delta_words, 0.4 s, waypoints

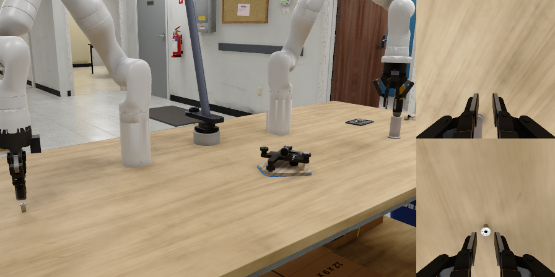R -438 366 920, 0 100 0, -38 1 92, 26. L 636 258 1448, 0 100 0, -92 0 38, 20. Camera 1189, 0 26 97, 100 0 0

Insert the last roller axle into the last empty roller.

R right 1 down 22 away 1 tipaway 0
